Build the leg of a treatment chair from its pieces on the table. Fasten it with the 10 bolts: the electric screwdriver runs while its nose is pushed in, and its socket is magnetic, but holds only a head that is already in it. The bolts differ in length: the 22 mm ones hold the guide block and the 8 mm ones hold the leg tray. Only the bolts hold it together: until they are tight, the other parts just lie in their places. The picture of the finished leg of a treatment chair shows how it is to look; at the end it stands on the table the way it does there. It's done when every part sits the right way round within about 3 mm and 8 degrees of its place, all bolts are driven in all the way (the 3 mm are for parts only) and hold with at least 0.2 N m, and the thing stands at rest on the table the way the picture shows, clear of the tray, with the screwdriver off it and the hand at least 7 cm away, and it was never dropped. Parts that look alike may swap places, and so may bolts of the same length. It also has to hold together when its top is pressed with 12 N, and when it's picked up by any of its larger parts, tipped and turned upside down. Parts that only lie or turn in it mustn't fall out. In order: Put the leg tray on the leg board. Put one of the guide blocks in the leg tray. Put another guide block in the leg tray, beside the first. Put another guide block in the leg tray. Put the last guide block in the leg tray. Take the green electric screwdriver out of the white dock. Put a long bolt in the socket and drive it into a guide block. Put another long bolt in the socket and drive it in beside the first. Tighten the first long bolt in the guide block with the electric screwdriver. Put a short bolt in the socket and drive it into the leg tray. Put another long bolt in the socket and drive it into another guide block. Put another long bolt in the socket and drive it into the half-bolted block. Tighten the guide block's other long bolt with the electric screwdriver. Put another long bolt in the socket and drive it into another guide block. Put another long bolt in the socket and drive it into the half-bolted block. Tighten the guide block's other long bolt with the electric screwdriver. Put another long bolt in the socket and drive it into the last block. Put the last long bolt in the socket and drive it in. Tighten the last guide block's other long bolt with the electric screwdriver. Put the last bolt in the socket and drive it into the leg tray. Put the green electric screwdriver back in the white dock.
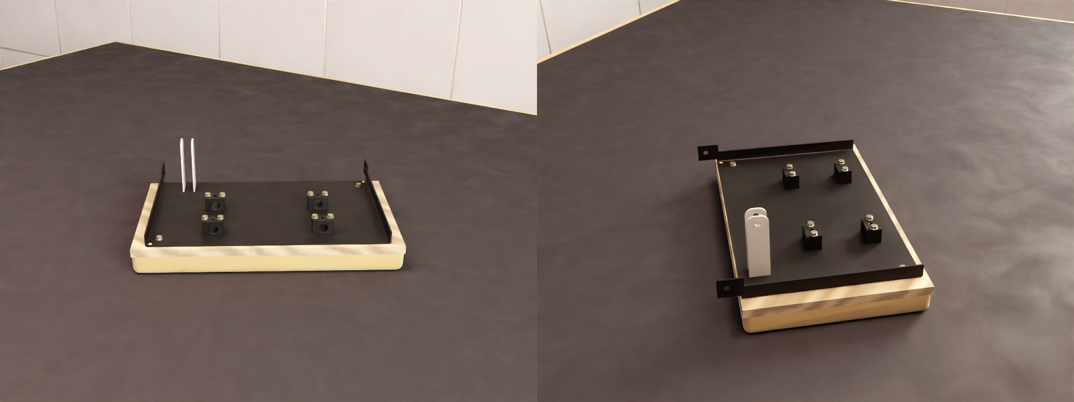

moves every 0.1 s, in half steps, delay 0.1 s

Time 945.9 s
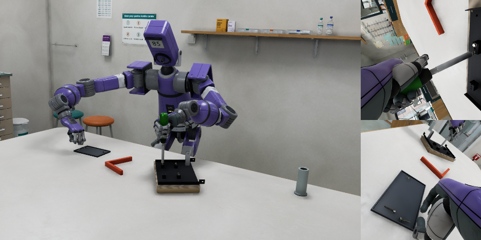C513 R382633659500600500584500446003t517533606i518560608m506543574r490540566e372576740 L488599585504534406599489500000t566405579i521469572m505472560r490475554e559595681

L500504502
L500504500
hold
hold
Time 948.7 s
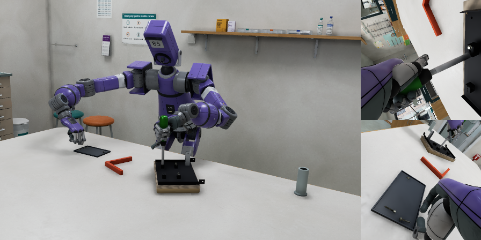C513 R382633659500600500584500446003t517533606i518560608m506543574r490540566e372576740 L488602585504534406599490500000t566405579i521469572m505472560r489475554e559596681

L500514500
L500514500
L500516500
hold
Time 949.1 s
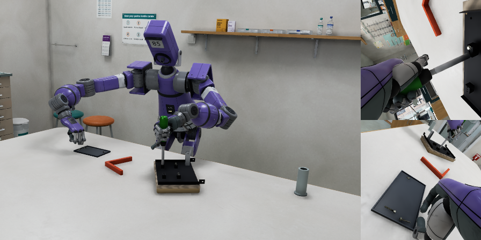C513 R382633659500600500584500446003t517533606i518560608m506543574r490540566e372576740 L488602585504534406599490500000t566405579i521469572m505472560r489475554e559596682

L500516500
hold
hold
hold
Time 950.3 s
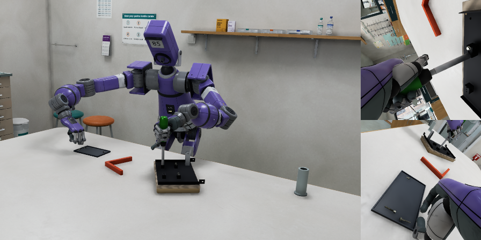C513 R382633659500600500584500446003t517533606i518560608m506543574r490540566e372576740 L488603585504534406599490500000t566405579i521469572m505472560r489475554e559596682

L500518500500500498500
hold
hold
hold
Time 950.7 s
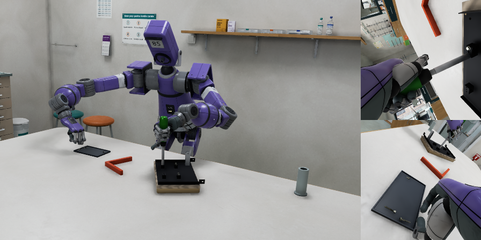C513 R382633659500600500584500446003t517533606i518560608m506543574r490540566e372576740 L488603585504534406599489500000t565405579i521469572m505472560r489475554e559596682

hold
hold
hold
hold
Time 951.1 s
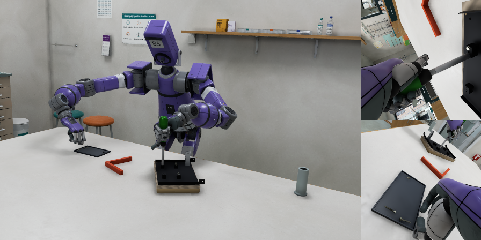C513 R382633659500600500584500446003t517533606i518560608m506543574r490540566e372576740 L488603585504534406599489500000t565405579i521469572m505472560r489475554e559596681

hold
hold
hold
L500516500
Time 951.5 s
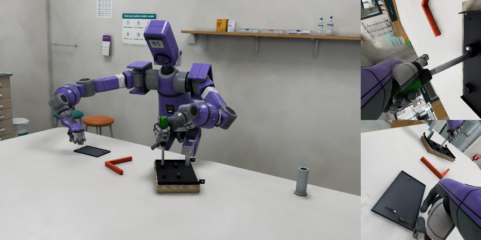C513 R382633659500600500584500446003t517533606i518560608m506543574r490540566e372576740 L488603585504534406599489500000t565405579i521469572m505472560r489475554e559596681

L502510500
L500504500
L500498500
L500498500
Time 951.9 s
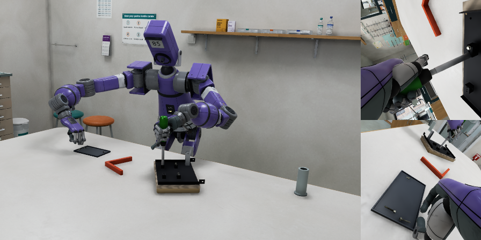C513 R382633659500600500584500446003t517533606i518560608m506543574r490540566e372576740 L488602585504534406599489500000t566405579i521469572m505472560r489475554e559596681

L500500500
L500504500
L500510502
L500514502
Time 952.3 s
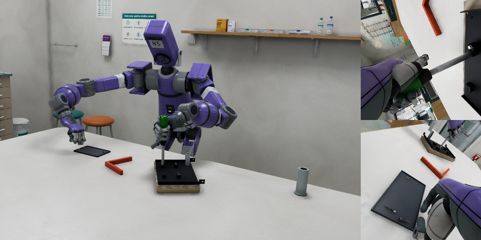C513 R382633659500600500584500446003t517533606i518560608m506543574r490540566e372576740 L488602585504534406599489500000t566405579i521469572m505472560r489475554e559596681

L500516502
L500518500
hold
hold
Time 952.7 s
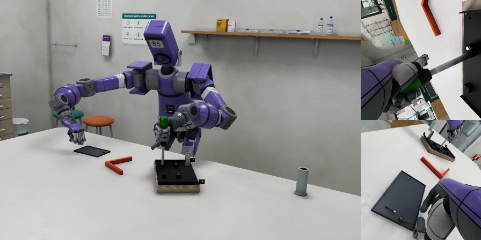C513 R382633659500600500584500446003t517533606i518560608m506543574r490540566e372576740 L488603585504534406599489501000t565405579i521469572m505472560r489475554e559596682

hold
L500514502
hold
hold
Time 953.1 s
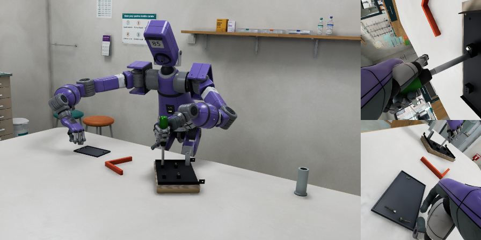C513 R382633659500600500584500446003t517533606i518560608m506543574r490540566e372576740 L488603585504534406599489500000t565405579i521469572m505472560r489475554e559596682

hold
hold
hold
hold
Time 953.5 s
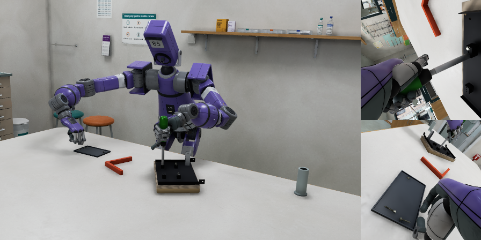C513 R382633659500600500584500446003t517533606i518560608m506543574r490540566e372576740 L488603585504534406599489500000t565405579i521469572m505472560r489475554e559596682

hold
hold
hold
hold
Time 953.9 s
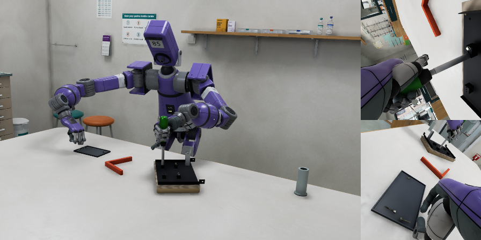C513 R382633659500600500584500446003t517533606i518560608m506543574r490540566e372576740 L488603585504534406599489500000t565405579i521469572m505472560r489475554e559596682

hold
hold
hold
hold
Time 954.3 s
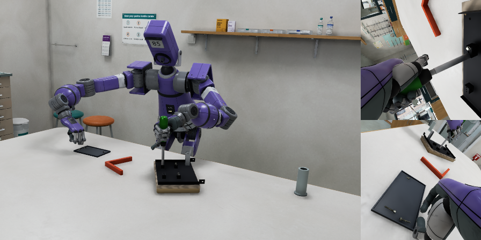C513 R382633659500600500584500446003t517533606i518560608m506543574r490540566e372576740 L488603585504534406599489500000t565405579i521469572m505472560r489475554e559596682

hold
hold
hold
hold
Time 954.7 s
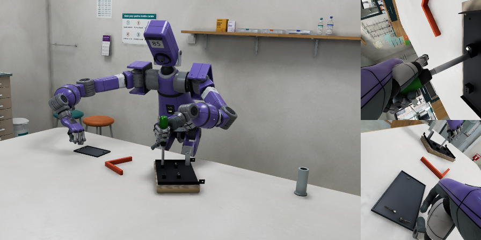C513 R382633659500600500584500446003t517533606i518560608m506543574r490540566e372576740 L488603585504534406599489500000t565405579i521469572m505472560r489475554e559596682

hold
hold
hold
hold
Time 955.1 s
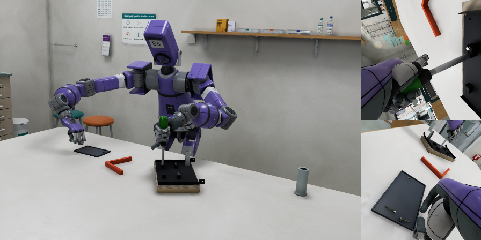C513 R382633659500600500584500446003t517533606i518560608m506543574r490540566e372576740 L488603585504534406599489500000t565405579i521469572m505472560r489475554e559596682

hold
hold
hold
hold
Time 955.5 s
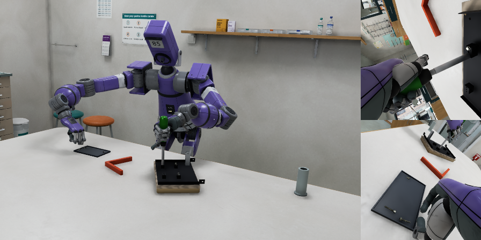C513 R382633659500600500584500446003t517533606i518560608m506543574r490540566e372576740 L488603585504534406599489500000t565405579i521469572m505472560r489475554e559596682

hold
hold
hold
hold
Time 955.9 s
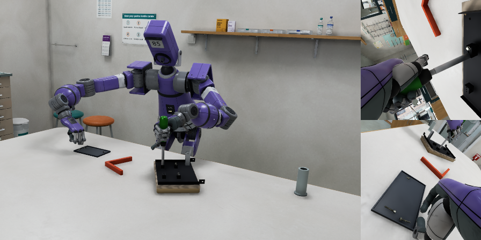C513 R382633659500600500584500446003t517533606i518560608m506543574r490540566e372576740 L488603585504534406599489500000t565405579i521469572m505472560r489475554e559596682

hold
hold
hold
hold
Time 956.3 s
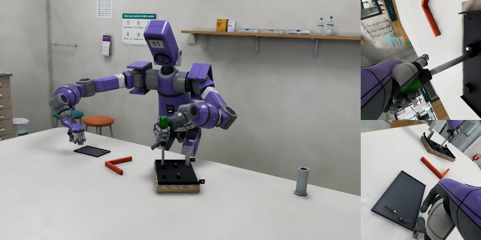C513 R382633659500600500584500446003t517533606i518560608m506543574r490540566e372576740 L488603585504534406599489500000t565405579i521469572m505472560r489475554e559596682

hold
hold
hold
hold
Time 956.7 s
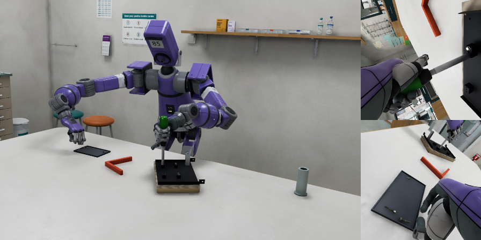C513 R382633659500600500584500446003t517533606i518560608m506543574r490540566e372576740 L488603585504534406599489500000t565405579i521469572m505472560r489475554e559596682

hold
hold
hold
hold
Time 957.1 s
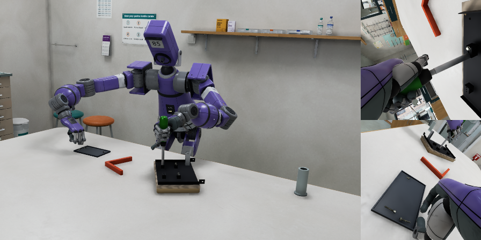C513 R382633659500600500584500446003t517533606i518560608m506543574r490540566e372576740 L488603585504534406599489500000t565405579i521469572m505472560r489475554e559596682

hold
hold
hold
hold
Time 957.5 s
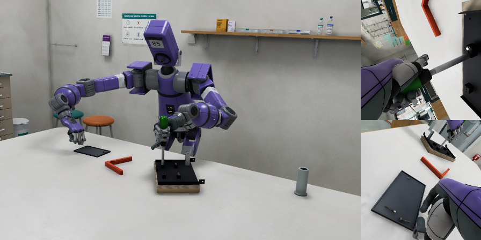C513 R382633659500600500584500446003t517533606i518560608m506543574r490540566e372576740 L488603585504534406599489500000t565405579i521469572m505472560r489475554e559596682

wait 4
L500514500
L500506500
L500500500
L500494500
L500494500
